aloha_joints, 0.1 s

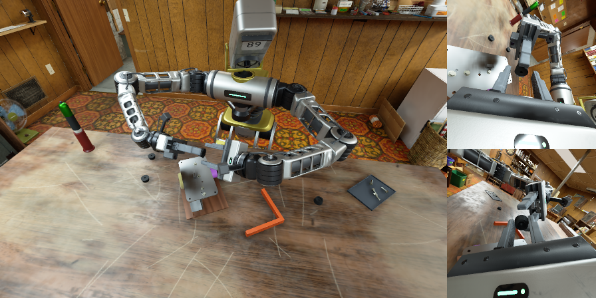R joints 105 46 -114 99 23 43 25, 458 -16 190, -1 100 -1, 71 2 71, 28. L joints 89 36 -79 79 -26 70 -24, 467 15 196, -28 -91 -29, -71 -1 71, 44. Torso joints 217. Base. Camera 871 215 635, -69 -25 -68, -34 94 -1
[1.546, 0.631, -1.372, 1.377, -0.448, 1.214, -0.426, 0.40, 1.834, 0.805, -1.985, 1.725, 0.410, 0.747, 0.432, 0.25, 0.217, 0.000, 0.000, 0.000]

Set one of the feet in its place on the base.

[1.554, 0.655, -1.356, 1.327, -0.438, 1.289, -0.438, 0.40, 1.834, 0.805, -1.985, 1.726, 0.410, 0.747, 0.432, 0.01, 0.217, 0.000, 0.000, 0.000]
